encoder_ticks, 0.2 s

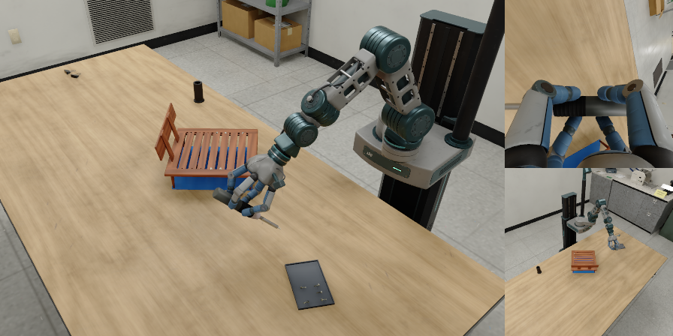R joints -35 51 22 113 2 3 60, 706 -63 918, 63 -22 -74, 10 -93 36, 42, tips 0 -31 156, 32 0 156, 0 30 156, -30 0 156. Torso joints 548. Base. Camera 1289 658 1746, -52 -60 -61, -75 66 0
1646,2634,2299,3334,2069,2079,2728,42,0,-31,156,32,0,156,0,30,156,-30,0,156,548,0,0,2048

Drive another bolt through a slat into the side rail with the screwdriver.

1631,2669,2276,3375,2137,1980,2721,27,-2,-4,142,6,-12,143,-12,2,141,10,-10,130,548,0,0,2048
